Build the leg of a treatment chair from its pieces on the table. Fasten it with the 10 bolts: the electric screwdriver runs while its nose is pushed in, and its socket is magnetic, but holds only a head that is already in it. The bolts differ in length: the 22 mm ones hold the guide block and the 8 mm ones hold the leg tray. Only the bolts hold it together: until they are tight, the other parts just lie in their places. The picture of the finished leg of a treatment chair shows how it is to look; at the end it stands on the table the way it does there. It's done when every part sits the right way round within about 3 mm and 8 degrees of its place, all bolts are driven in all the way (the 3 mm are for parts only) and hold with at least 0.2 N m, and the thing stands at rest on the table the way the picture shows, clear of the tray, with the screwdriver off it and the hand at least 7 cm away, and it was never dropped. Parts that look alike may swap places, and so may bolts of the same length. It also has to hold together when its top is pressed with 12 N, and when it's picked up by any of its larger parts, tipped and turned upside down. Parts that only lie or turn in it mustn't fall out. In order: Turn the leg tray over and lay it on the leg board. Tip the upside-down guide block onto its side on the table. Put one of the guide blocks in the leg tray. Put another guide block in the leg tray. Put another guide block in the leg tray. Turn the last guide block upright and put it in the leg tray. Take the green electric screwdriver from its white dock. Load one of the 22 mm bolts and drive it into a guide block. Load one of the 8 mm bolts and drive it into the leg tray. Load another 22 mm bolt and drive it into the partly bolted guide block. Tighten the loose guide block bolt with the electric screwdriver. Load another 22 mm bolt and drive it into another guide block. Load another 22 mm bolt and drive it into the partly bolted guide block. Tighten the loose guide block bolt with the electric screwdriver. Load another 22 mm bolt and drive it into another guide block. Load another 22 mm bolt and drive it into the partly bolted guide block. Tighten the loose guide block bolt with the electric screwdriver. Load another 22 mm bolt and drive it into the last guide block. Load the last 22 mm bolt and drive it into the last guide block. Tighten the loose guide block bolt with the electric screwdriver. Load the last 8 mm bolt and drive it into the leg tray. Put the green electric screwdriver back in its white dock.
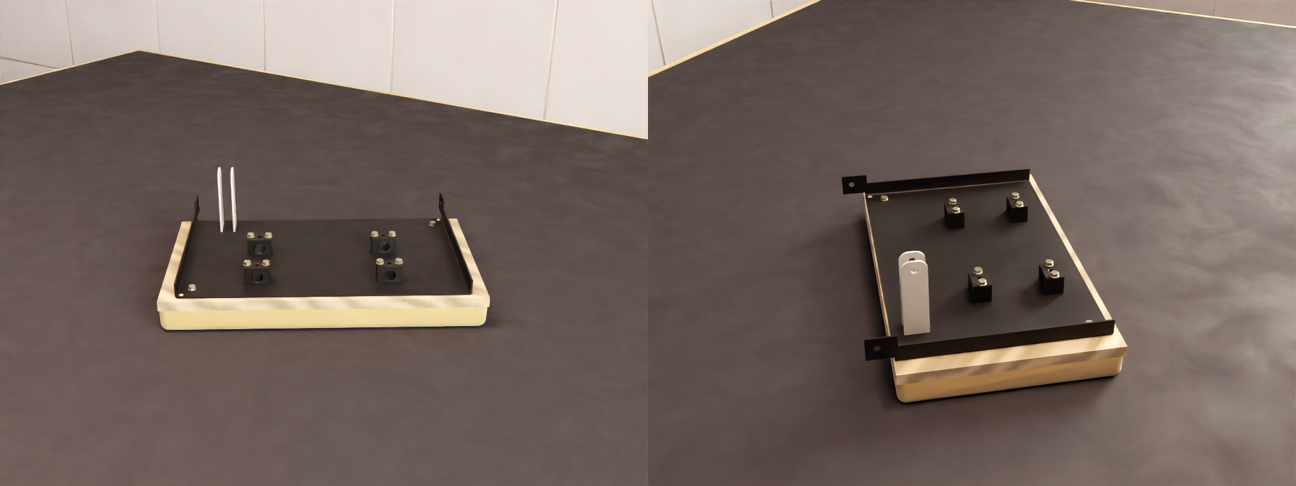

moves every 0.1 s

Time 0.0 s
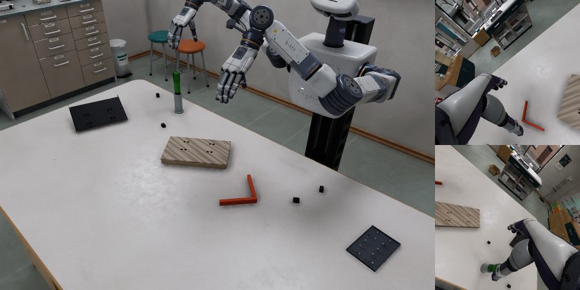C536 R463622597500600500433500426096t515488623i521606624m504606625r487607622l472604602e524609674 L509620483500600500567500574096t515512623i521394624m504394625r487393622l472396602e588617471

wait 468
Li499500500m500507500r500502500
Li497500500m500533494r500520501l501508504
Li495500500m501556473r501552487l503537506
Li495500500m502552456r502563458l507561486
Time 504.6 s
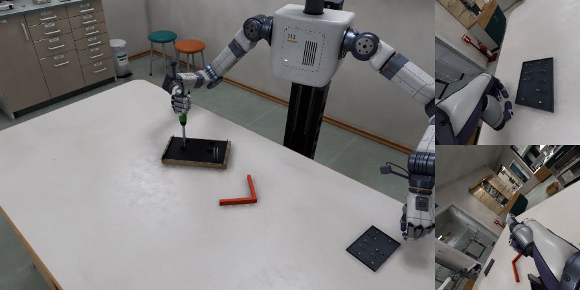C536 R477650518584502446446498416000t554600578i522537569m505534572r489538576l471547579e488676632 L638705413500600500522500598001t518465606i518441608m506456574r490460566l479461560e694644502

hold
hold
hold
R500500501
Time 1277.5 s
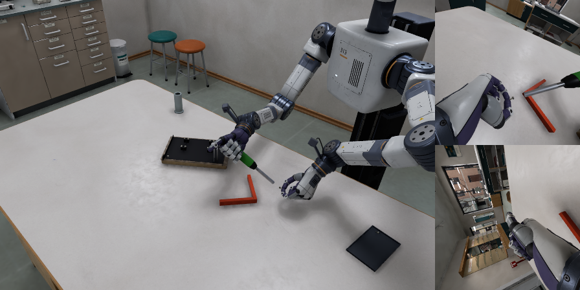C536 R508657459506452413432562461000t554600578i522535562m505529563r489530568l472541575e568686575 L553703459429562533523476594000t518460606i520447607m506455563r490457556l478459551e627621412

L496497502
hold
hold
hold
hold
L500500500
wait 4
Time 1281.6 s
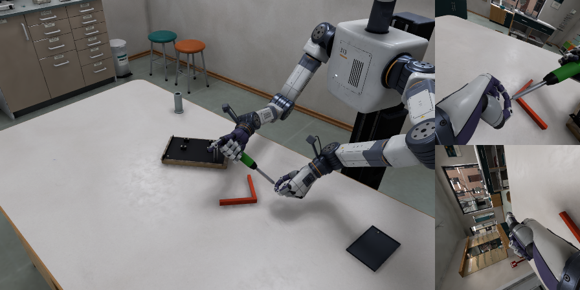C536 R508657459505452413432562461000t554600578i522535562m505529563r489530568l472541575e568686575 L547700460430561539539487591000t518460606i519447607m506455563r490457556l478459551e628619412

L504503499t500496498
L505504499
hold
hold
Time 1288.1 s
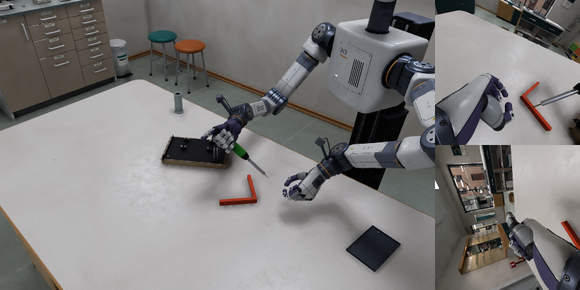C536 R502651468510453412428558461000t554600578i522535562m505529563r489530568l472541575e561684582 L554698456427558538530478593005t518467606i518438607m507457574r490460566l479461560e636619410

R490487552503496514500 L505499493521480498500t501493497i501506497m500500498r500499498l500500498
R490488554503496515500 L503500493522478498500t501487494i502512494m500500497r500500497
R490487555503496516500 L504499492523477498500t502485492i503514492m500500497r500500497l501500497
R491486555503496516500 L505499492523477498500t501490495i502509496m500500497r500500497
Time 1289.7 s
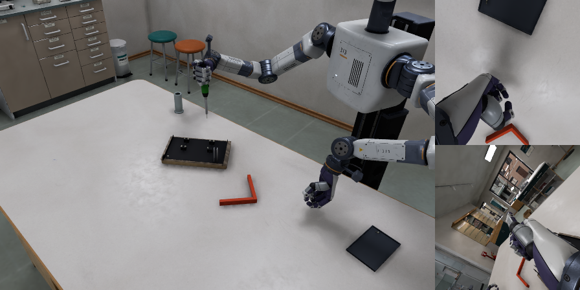C536 R491634548550493413413499450000t554600578i522535562m505529563r489530568l472541575e558670634 L569699440417552480449415491001t518465606i518442608m507457574r490460566l479461560e654620407

L516501491518474497500
L516501492519473496500
L516500493518473496500
R500500500 L517499494518473496500
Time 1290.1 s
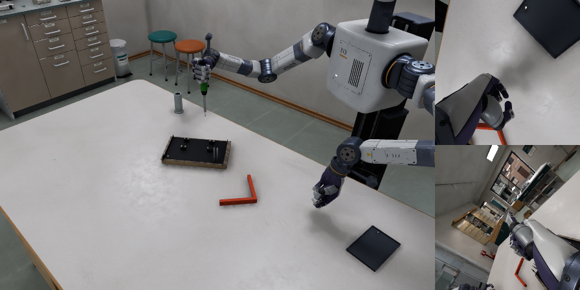C536 R490634550550494414414498450000t554600578i522535562m505529563r489530568l472541575e557670634 L575700437428561468453423457001t518465606i518442608m507457574r490460566l479461560e660620408

L517498495517474496500
R501499500500500501500 L517497496517473495500
R501499500 L517497495517473495500
L516497495517473495500
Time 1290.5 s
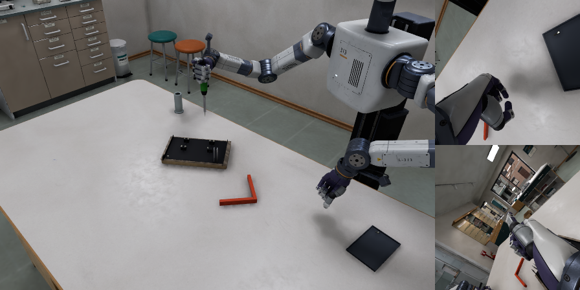C536 R490634550550494414414497450000t554600578i522535562m505529563r489530568l472541575e557670634 L583699434448575460473441424001t518465606i518442608m507457574r490460566l479461560e668619408

L515495497517473495500
L513493498518473494500
L512492499517473494500
L511491500517474494500
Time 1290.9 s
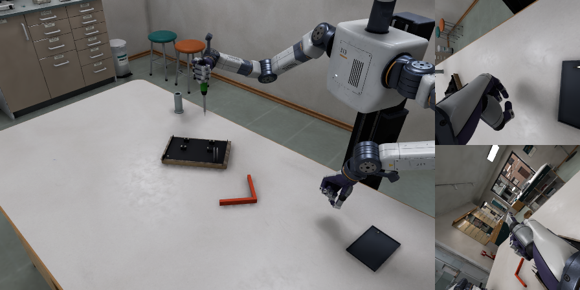C536 R490634550550494414414497450000t554600578i522535562m505529563r489530568l472541575e557670634 L589697434469588464501462408001t518465606i518442608m507457574r490460566l479461560e674618409

L511490500517474494500
L508488501518474494500
L506486502519474493500
L503484504519474493500
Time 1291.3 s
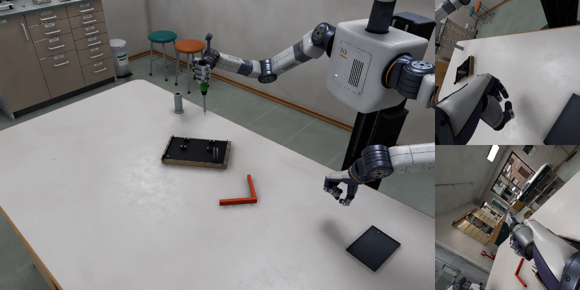C536 R490634550550494414414497450000t554600578i522535562m505529563r489530568l472541575e557670634 L592692435487597479532484407001t518465606i518442608m507457574r490460566l479461560e679618411

L502482505519475493500
L502484505517478493500
L502487503514483495500
L502492502509489496500
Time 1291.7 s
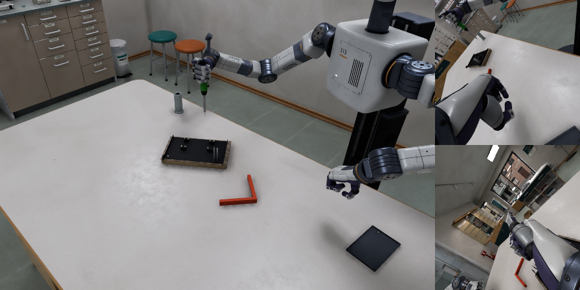C536 R490634550550494414414497450000t554600578i522535562m505529563r489530568l472541575e557670634 L593687438499600498556499417001t518465606i518442608m507457574r490460566l479461560e683617412

hold
L500499500
hold
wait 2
B499502508
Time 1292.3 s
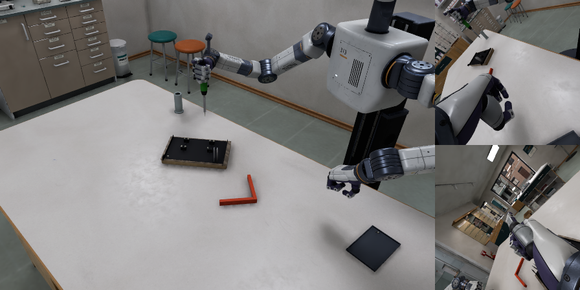C536 R490634550550494414414497450000t554600578i522535562m505529563r489530568l472541575e557670634 L594686438500600500558500418001t518465606i518442608m507457574r490460566l479461560e683617412

B497507524
B494513542
B493516553
B494517556
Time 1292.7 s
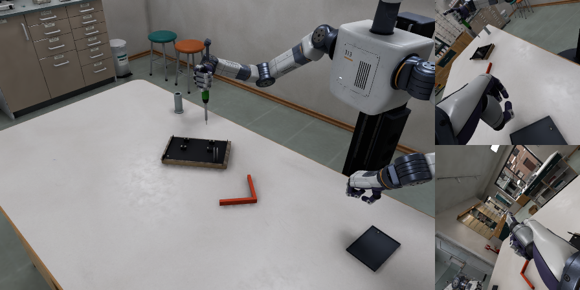C536 R495634530559494420420497441000t554600578i522535562m505529563r489530568l472541575e553670621 L610686429500600500566500425001t518465606i518442608m507457574r490460566l479461560e701617413

B496515549
L499500502500499500500 B497511533
hold
L499499502
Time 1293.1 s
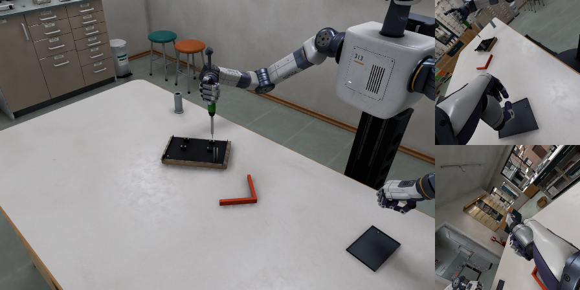C536 R502634509567494426426497433000t554600578i522535562m505529563r489530568l472541575e549670606 L626686422500600500574500433001t518465606i518442608m507457574r490460566l479461560e719617416

hold
hold
hold
hold
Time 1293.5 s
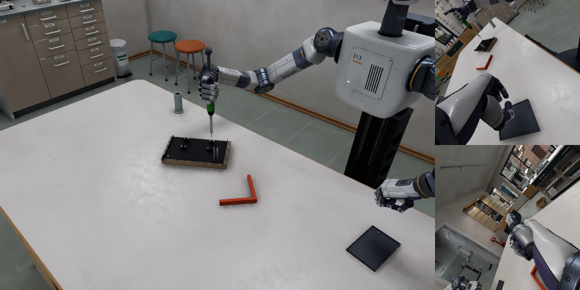C536 R501634511567494426426497433000t554600578i522535562m505529563r489530568l472541575e549670607 L625686422500600500574500433001t518465606i518442608m507457574r490460566l479461560e718617416

hold
hold
hold
hold
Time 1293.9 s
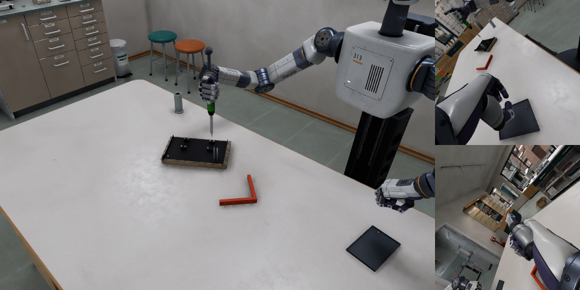C536 R501634511567494426426497433000t554600578i522535562m505529563r489530568l472541575e549670607 L625686422500600500574500433001t518465606i518442608m507457574r490460566l479461560e718617416

hold
hold
hold
hold
hold
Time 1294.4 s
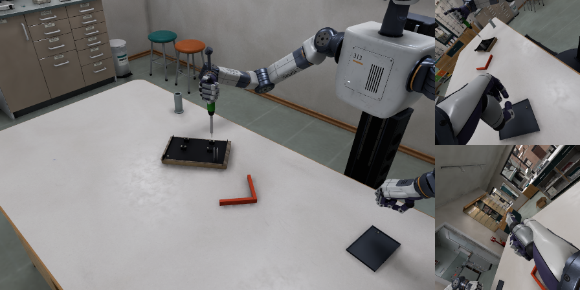C536 R501634511567494426426497433000t554600578i522535562m505529563r489530568l472541575e549670607 L625686422500600500574500433001t518465606i518442608m507457574r490460566l479461560e718617416

hold
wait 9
R500503499 L501506500
R501509499 L501514500
R501518498501499501500 L501524500
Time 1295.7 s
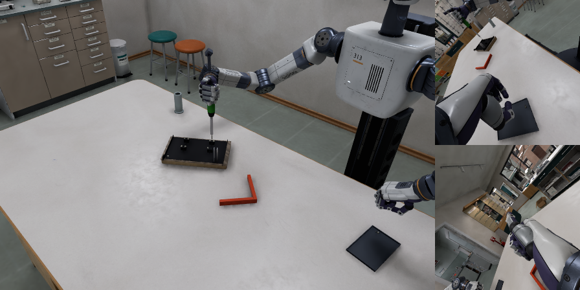C536 R501636510567494426426497433000t554600578i522535562m505529563r489530568l472541575e550670607 L625689422500600500574500433001t518465606i518442608m507457574r490460566l479461560e718617415

R501526499 L501531500
R500526499 L501532500
R500521500 L501529500
R501511500 L500522500
